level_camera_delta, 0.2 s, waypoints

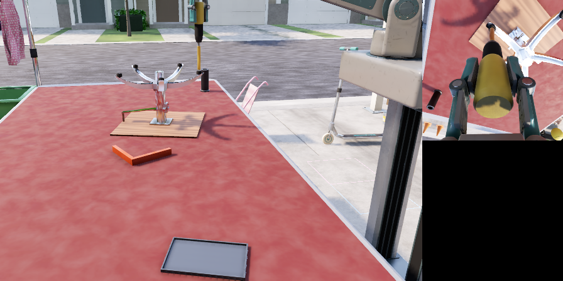R -41 73 1327, 0 100 -1, -79 -1 -61, 34. Base. Camera 456, 0 36 93, 100 0 0

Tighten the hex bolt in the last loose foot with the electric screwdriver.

R500502501500500500485 B500500500
